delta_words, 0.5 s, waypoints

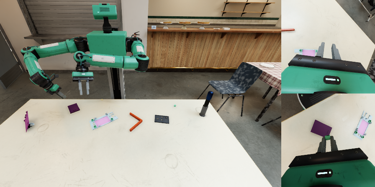R -599 596 813, 39 90 21, 89 -31 -34, 16. L -324 424 624, 14 77 -62, -86 -22 -47, 25. Base. Camera 1510, 1 56 83, 100 -1 0

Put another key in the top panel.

R right 109 up 36 near 18 tipaway 4 cw 11 tipright 10 close 16 L right 5 up 42 away 28 tipnear 17 cw 3 tipleft 11 open 3 B500500500
